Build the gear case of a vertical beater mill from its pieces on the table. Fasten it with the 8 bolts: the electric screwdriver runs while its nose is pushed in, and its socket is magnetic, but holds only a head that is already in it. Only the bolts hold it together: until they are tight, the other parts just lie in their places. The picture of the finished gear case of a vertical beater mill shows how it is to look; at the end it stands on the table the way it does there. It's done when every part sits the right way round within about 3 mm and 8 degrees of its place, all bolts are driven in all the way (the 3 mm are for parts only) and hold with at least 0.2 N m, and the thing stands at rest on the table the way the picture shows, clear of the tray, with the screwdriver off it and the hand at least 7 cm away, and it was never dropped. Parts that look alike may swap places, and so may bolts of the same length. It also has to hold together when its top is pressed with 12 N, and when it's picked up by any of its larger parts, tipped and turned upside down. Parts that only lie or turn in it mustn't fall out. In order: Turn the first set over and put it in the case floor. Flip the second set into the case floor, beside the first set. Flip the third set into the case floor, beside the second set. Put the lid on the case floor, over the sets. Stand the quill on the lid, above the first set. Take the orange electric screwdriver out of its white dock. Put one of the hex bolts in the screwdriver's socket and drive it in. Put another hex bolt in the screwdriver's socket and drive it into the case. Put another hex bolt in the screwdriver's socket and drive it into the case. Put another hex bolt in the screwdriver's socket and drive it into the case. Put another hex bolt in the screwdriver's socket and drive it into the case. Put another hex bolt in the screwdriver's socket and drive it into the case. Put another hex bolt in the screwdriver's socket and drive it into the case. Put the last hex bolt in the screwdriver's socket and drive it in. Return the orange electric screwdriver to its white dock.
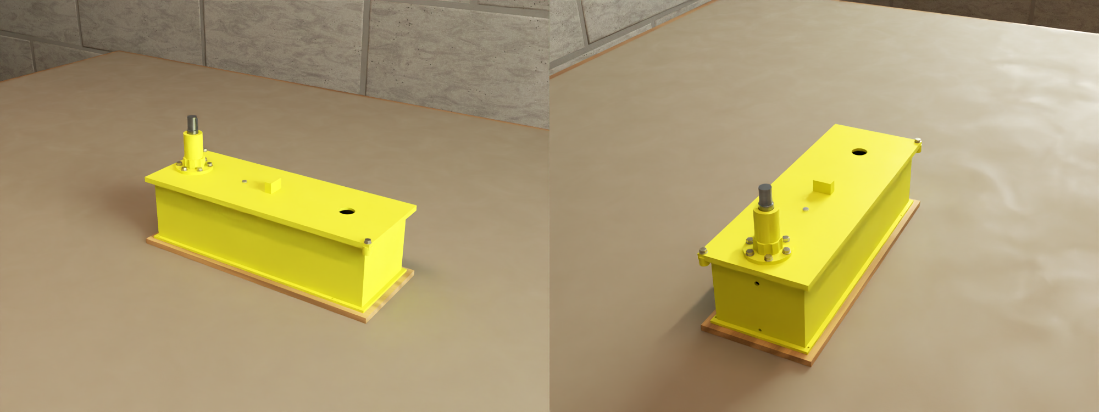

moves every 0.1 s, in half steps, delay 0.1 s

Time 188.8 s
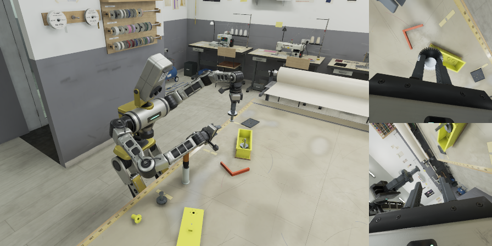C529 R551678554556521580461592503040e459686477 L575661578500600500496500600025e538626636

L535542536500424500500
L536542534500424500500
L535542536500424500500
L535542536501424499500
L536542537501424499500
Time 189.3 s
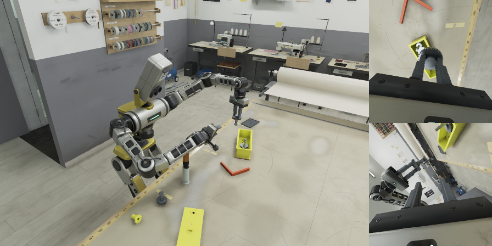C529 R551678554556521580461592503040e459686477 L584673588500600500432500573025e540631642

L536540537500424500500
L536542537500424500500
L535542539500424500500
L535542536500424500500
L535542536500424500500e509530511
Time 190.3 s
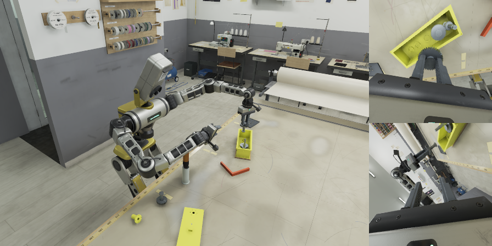C529 R551678554556521580461592503040e459686477 L603697607499600501416500446025e543644648

L513538512501470499500
L507528504501484499500
L504520501500494500500
L500508500
hold
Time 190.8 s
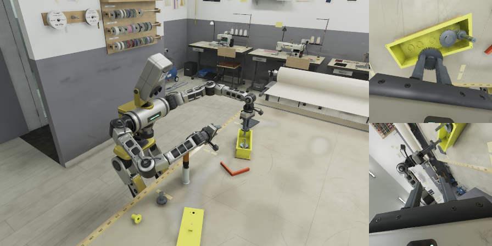C529 R551678554556521580461592503040e459686477 L606706610500600501429500430025e545648648

hold
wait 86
L501502499
L504506496497500500500
L505516494493500502500
L507526496489500503500
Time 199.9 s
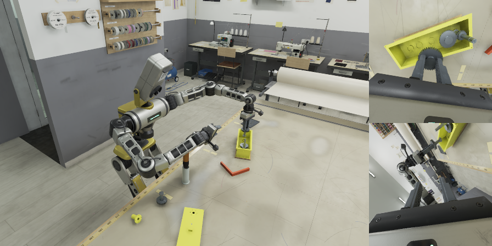C529 R551678554556521580461592503040e459686477 L606707609500600500428500430025e545649647

L504538501483500503500
L502544504479500505500
L502544507479500505500
L503540506483500503500
L502534504487500502500
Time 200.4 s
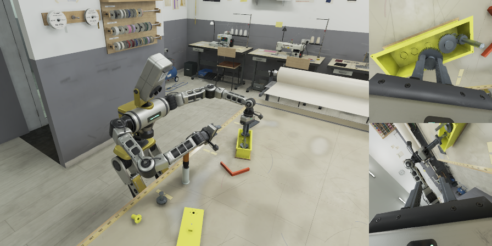C529 R551678554556521580461592503040e459686477 L607718609496599484429486431025e545655650

L500528503493500502500
L500524500
L499518499
L499512499
L500506500
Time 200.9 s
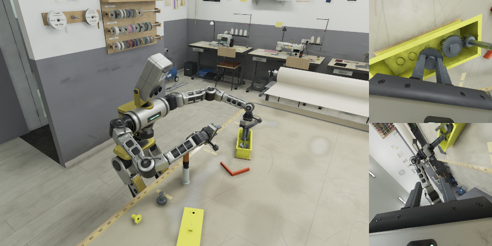C529 R551678554556521580461592503040e459686477 L607726610494598479429481433025e545659650

L500502500
hold
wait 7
L500500500
hold
L500502500
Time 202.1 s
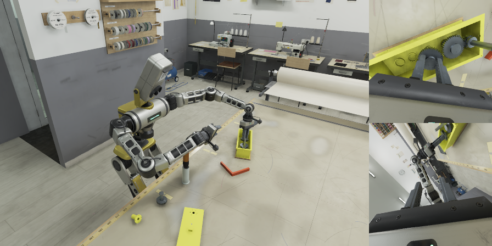C529 R551678554556521580461592503040e459686477 L607727610494598479429481432025e545660650

L500504500
L500504500
L501502501
L502500504
hold
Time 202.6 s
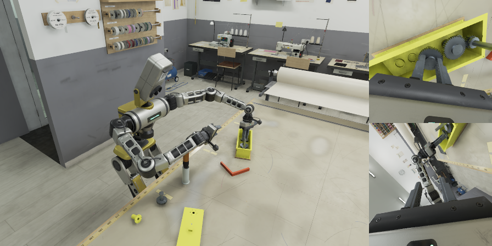C529 R551678554556521580461592503040e459686477 L608728610494598479429481433025e546660650

L500498503
L500498503
L500500500504498498500
L499500499507498498500
L499500499508500497500
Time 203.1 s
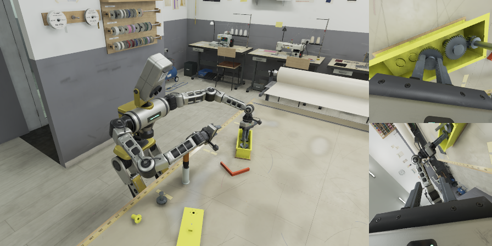C529 R551678554556521580461592503040e459686477 L608729610495598480429483432025e546660650

L500500497508500497500
L500500497508500497500
L500500497507500498500
L500500497507500498500
L498500496510500498500
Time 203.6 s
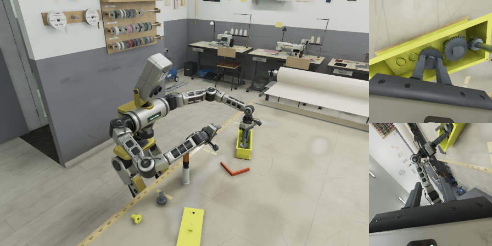C529 R551678554556521580461592503040e459686477 L607729609497599488429489431025e546659648

L498500496510500498500
L500500494508500497500e502488489
L500500494508498497500
L498498496508498497500
L498498496
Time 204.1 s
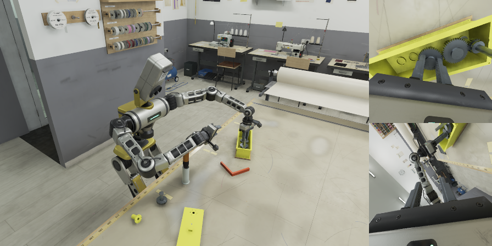C529 R551678554556521580461592503040e459686477 L607730608499600496429497429025e547657645

L500498497504502498500
L500498497504504498500
L500498497504504498500e501510499
Re500492497
L500500500501498499500
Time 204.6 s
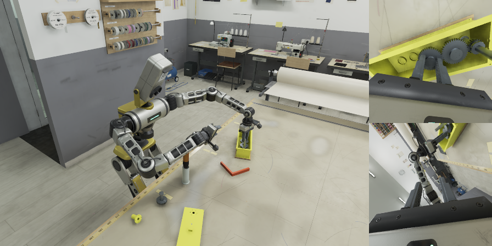C529 R551678554556521580461592503040e459686477 L607730607500600500428500431025e547658645

hold
L500502500
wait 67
L500502500501500501514
L500500500
L500496500500500500500
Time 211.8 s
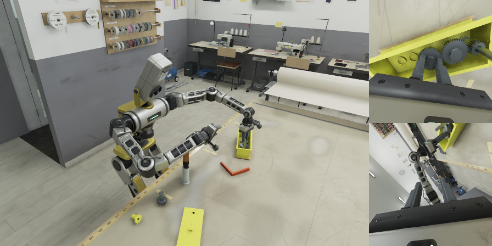C529 R551678554556521580461592503040e459685477 L607730607500600500428500430033e547657644

L499490501500500500493
L499480501500500500495
L499464499
L499448499500500500505
L499436499
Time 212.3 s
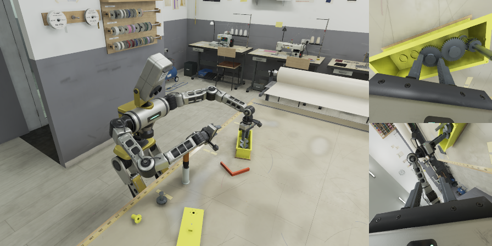C529 R551678554556521580461592503040e459685477 L607724607500600501428500430039e547655646

L499434499
L500448500
L501466501
hold
L500496500500500500505
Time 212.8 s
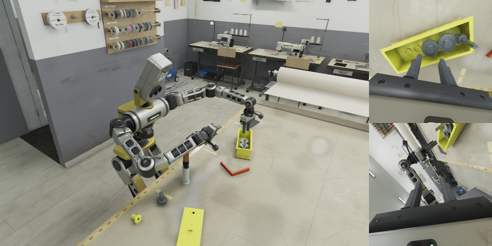C529 R551678554556521580461592503040e459685477 L607711607500600501428500430039e546651646

hold
hold
L501500499500500500497
hold
hold
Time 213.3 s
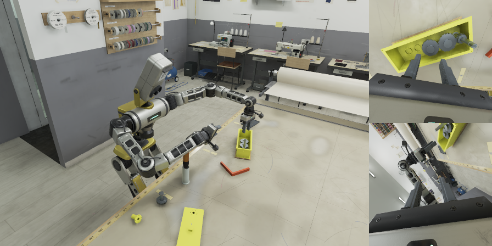C529 R551678554556521580461592503040e459685477 L607710607500600501428500430041e546651646

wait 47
R497500497497500500504
R488500489494500503500
R475502477490500507500
R458506460485500510500
R445510445476500513508
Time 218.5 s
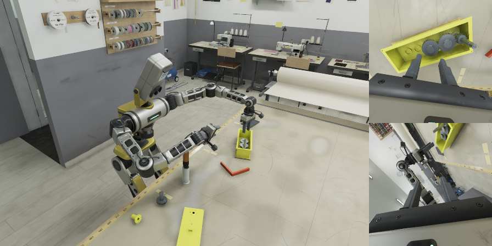C529 R548678551555525579459591500044e457683474 L607711607500600501428500430041e546651646

R432512433472498518500
R426510427471498519505
R424510426471498519500
R426512424469498521506
R426514424469498521500
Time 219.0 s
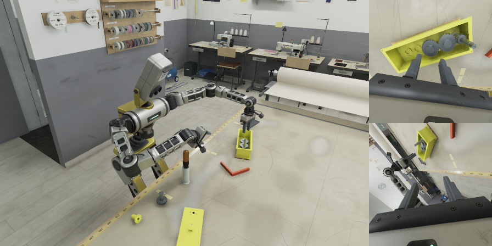C529 R528681531548555568444580476063e439670462 L607710607500600501428500430041e546651646

R426512424469498521506
R423510424469498521500
R421510423469496521506
R423514422469496521500e447470492
R426522424469496521500
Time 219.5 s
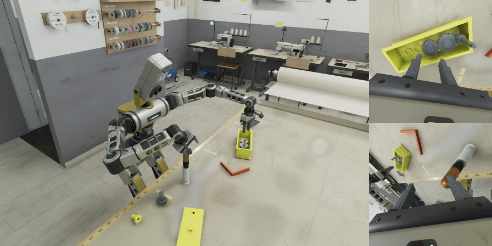C529 R510683513537577552433561457075e427664458 L607710607500600501428500430041e546651646

R429532430469498521500
R433546434468498522500
R437562438468498522500
R442572439471496522506
R443574441471496522500
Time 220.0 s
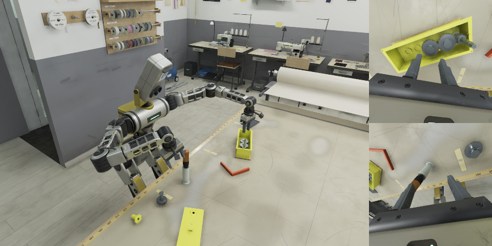C529 R492694494520594528425533442075e415662457 L607710607500600501428500430041e546651646

R446572444472498521500
R450570451474498519497
R458564460478498515500
R471558473485498510500e486506500
R484546482490500507500
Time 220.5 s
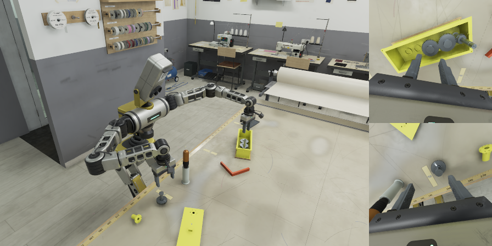C529 R478713480503600504424505436078e408666457 L607710607500600501428500430041e546651646

R494530492
R500518497
hold
hold
R500500500
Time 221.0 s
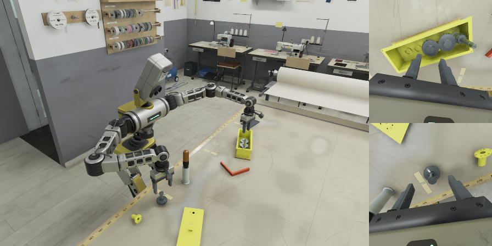C529 R476720477500600500424500435078e407667457 L607710607500600501428500430041e546651646

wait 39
R499502501
R497510503
R493522504
R489538509
R488548510
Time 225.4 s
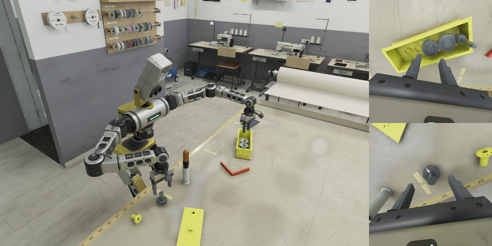C529 R475724478500600500424500435078e406667457 L607710607500600501428500430041e546651646

R490554507
R494554503
R499550499
R501542499
R501532499
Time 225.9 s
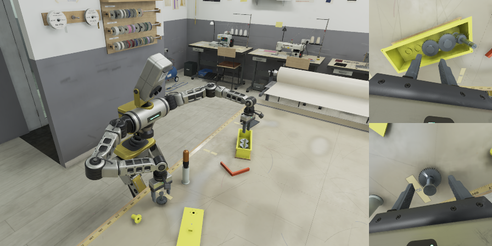C529 R473738479499600500424500435078e405672458 L607710607500600501428500430041e546651646

R500524500
R499518501
R500510500
hold
hold
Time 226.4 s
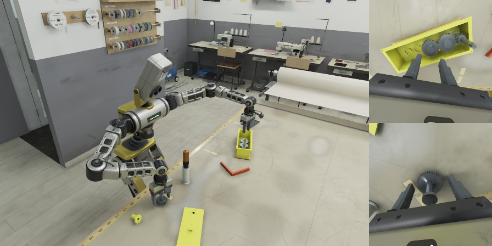C529 R473743479500600500424500435078e406674458 L607710607500600501428500430041e546651646

R500500500500500500460
R500500500500500500460
R500500500500500500460
hold
hold
R500500500500500500490
R500500500500500500490
R500500500500500500490
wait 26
R500496500
R500488500
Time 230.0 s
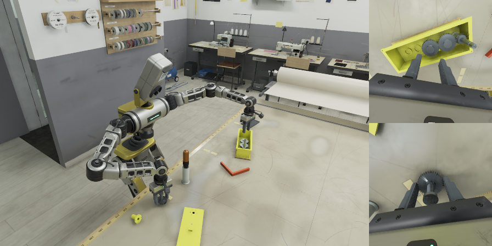C529 R473743479499600500424499435057e406674458 L607710607500600501428500430041e546651646

R504470501501500499500 L497498500
R506452505503500497500 L497496500499502501500
R510434512508502494500 L494486497494510503503
R516422521518502487500 L490468490489520506500
R524410533528504479500 L478452482480534509495
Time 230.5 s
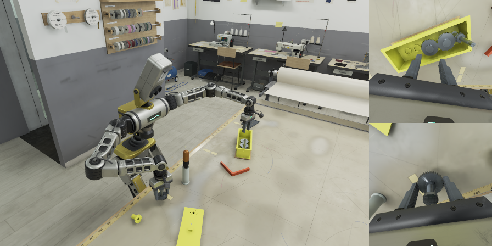C529 R474733480502600503423503436057e405672458 L606709607499600499426498432044e546651646

R528402546537504475500 L461444474472548512500
R531398551543506472500e472480504 L445448465465558514500
R531398551546506469500 L431456454461560512500
R533398550546506469500 L419464446456560508500
R531396549547506470500 L412468442453560503500
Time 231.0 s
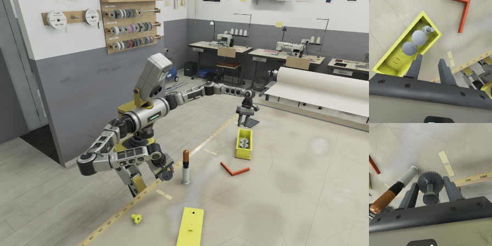C529 R482708492525590536426541447057e398667459 L594696599483596476406477474039e544650651

R534396549547504470500 L411470440450558500503
R533400547547504470500 L409472442448556497500
R534408554547504473500 L411474440446552496495
R539418561547504473500e507504498 L412472439445548492500
R545436572549502472500 L413470437440546488500
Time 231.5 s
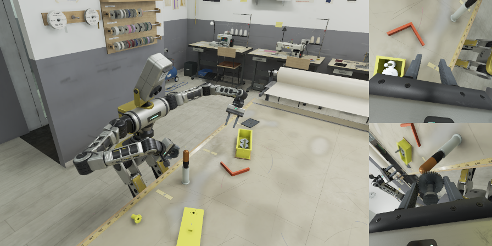C529 R490681506547557567440576477057e395667459 L571688583465579449408482536036e540655661

R549454582549502472500 L413470440439544486500
R551468583544502473500 L415472442437540485500
R549476576539502476500 L415472442436536481500
R537484560532502481500e548542499 L414470446433530478500
R524490542522500488500 L412468447431526477500e492512512
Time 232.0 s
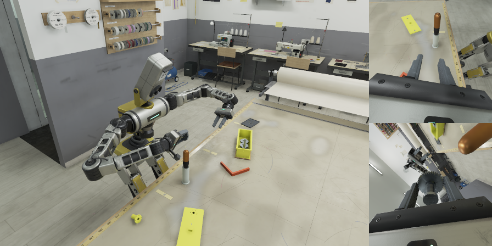C529 R504669528557509581462591516057e407677458 L545679565449547428434532568036e536662667

R513494524511500494500e521522504 L412468447431522477500
R505496510 L412466445431518474500
L419472446436512475500
R500498500501500499500 L429472453441508478500
L444480463453504483500
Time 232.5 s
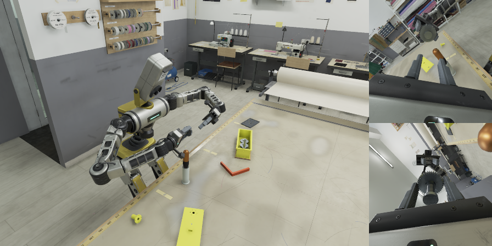C529 R507668532558501581465591523057e410680459 L524671552443516419456577546036e537665666

L462488476467502488500
L480492486481500493500
L491496495
hold
hold
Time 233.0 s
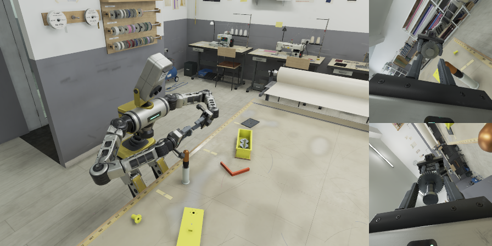C529 R507668532558500582466591524057e410680459 L515668546442500419466591524036e539669662

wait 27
L499500499
L494500492e504492493
L488498483
L478500468
L470504458
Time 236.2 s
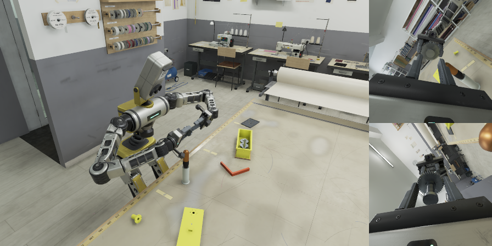C529 R507668533558500582466591524057e410680459 L513668542442500419466591524036e541668659

L473502458
L478500465
L484498476
L488498483
L493498490
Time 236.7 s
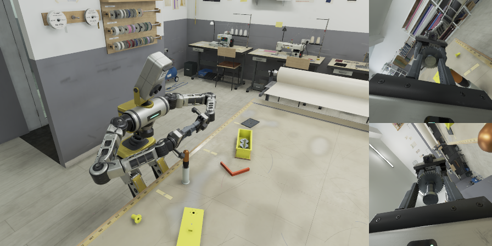C529 R507668532558500582466591524057e410680459 L508668534442500418465591524036e545670651

L496500496
L499500499
hold
L499500499500500500464
hold
hold
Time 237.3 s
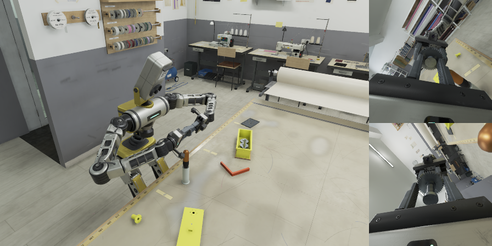C529 R507668532558501582466591524057e410680459 L507668533442500418466591524024e546670650

hold
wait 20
R497500497500500500514
R490500488500500500512
R479500472500500500517 L501498499500500497500
R470500456 L500498497501500493500
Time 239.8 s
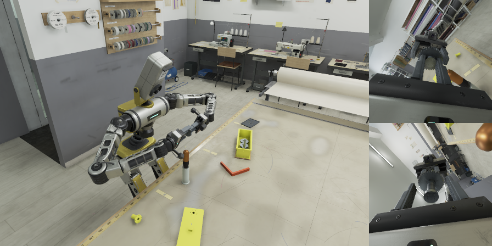C529 R505668530558500582466591524069e408680459 L507668533442500418466591525024e546670650

R466502443 L501498490507500487500
R467508439497498500500 L505500480512502476500
R476518444496498502493 L508500469517504461500
R491528451494500503500 L512500461524506448500
R504536457493500502494 L514498459528510441500
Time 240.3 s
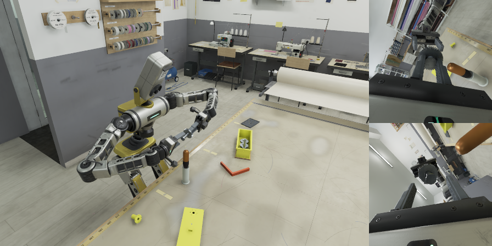C529 R498671516558503582465591522069e396678461 L508668528443523421489593536024e548659644

R514538461490500502500 L516498457531514438500e485380420
R517540464490500502494 L516498457531516438500
R517540464490500502500 L517496458532520440500
R517542464492500503494 L517494458534524444500e454422394
R519540465492500503500e520504497 L517490458537528447500
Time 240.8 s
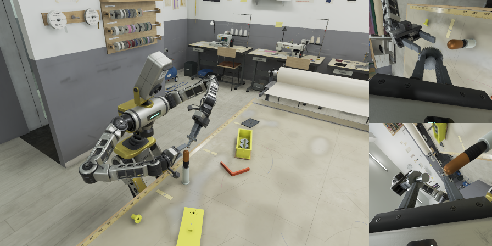C529 R502681505557510581464592514051e398680461 L513669517461574445544568559024e543629621

R519542465490500502494 L519490460538530448500
R517542464490500502500 L519490463540532452500
R517542464489500503496 L517492467540532458500
R515538467492500503500 L515492473537530464500
R511530474493500502500 L512492478530524474500
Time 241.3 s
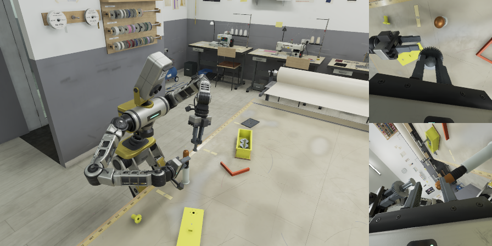C529 R507692496557519580462592506041e403682460 L518666507490598486581517557024e526618589

R507520484 L508494486521516484500
R504510493497500500500 L504496493511508491500
hold
R500500500499500501503
hold
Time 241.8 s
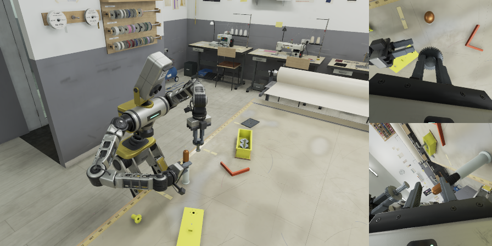C529 R508696493556521580461592503041e406684460 L520665504501600500587500550024e516621575

hold
R500498500500500500496
hold
R500500500
hold
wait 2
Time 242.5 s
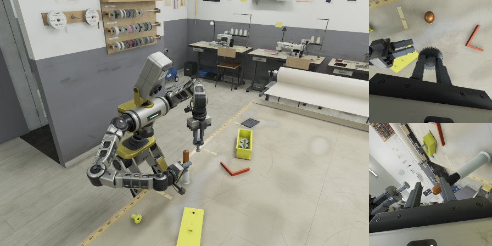C529 R508696493556522580461592503040e406684460 L520665504500600500587500550024e516621575

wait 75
L501498501
L506500508500494500500
L513504521500486500500
L528510537500474500500e522482538
L541514553500460500500
L550516566501448501500
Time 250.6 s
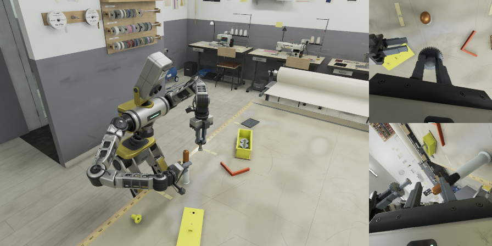C529 R508696493556522580461592503040e406684460 L524667510501600500579500562024e519619580

L556518575501442501500
L559520577500440500500e532482574
L559522577500440500500
L557520576500440500500
L557520576500438500500
